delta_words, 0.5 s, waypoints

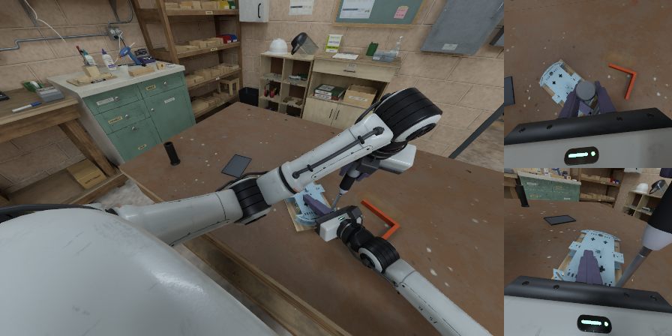R 203 504 375, -35 34 87, 93 0 38, 0. L 287 343 345, 23 88 41, 87 0 -49, 34. Base. Head 33 43. Camera 558, 0 68 73, 100 0 0

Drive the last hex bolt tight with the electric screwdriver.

R right 1 down 6 near 1 tipnear 2 open 1 L left 3 near 2 tipaway 0 close 10 B500500500
